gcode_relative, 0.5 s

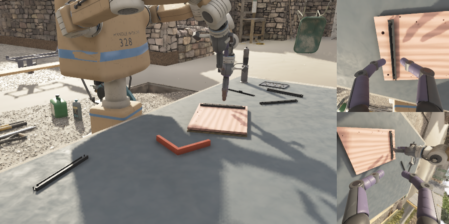R 510 -96 1023, 0 70 -71, 0 71 70, 40, tips 0 -28 146, 0 28 146. L 474 128 831, -2 2 -100, 12 -99 -2, 33, tips 0 25 146, 0 -24 147. Base. Camera 726 -1145 1196, -36 88 -33, 93 38 0

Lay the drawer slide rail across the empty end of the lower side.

T1 G91 G1 X0.0 Y0.0 Z0.0 A0.0 B0.0 C0.0 S39.5
T2 G91 G1 X1.9 Y30.0 Z2.0 A0.3 B-0.4 C13.7 S0.0
T2 M100 (thumb) 0.0 -10.7 -3.3
T2 M100 (index) 0.0 13.9 -4.6
